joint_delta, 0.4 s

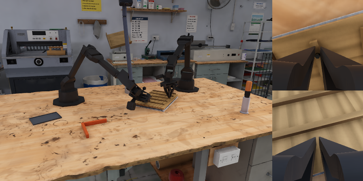R joints 44 37 86 57 59 -108, 330 -5 796, -37 65 -67, 87 50 0, 4. L joints 52 12 110 0 58 -105, 293 176 804, 0 1 -100, 39 -92 -1, 6. Camera 1417 -471 1230, -90 33 -29, 34 94 1

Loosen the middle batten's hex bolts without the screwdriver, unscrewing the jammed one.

L500499501501504967495
